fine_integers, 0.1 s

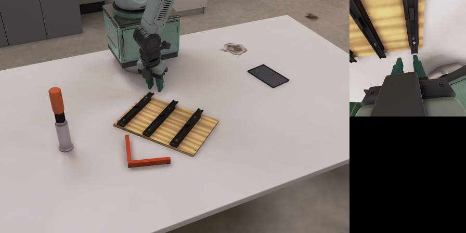R 273 -54 65, -15 19 -97, -78 -63 0, 30. Camera 1382 -508 884, -70 34 -63, 42 91 2
27256,-5394,6461,-27241,12992,3251,2981

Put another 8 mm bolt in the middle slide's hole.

27309,-4539,6923,-27190,12720,3636,2981
